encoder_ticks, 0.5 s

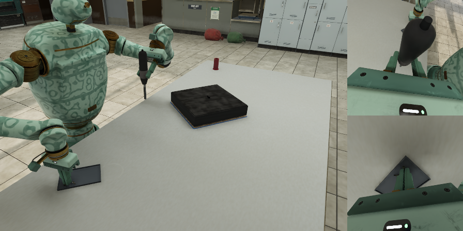R joints 72 76 -75 111 105 -93 -40, 441 -402 775, 0 0 -100, -98 -20 0, 2. L joints 81 27 -41 106 127 -102 12, 498 18 1052, 0 -76 -65, -100 0 0, 35. Torso joints 220. Base. Camera 1084 -761 1407, -43 75 -50, 87 49 0
2865,2918,1194,3306,3248,992,1597,2,2965,2354,1580,3249,3494,889,2188,35,220,0,0,2048

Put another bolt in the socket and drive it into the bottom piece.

2875,2939,1212,3349,3257,1000,1585,0,2969,2354,1580,3246,3497,889,2188,26,220,0,0,2048
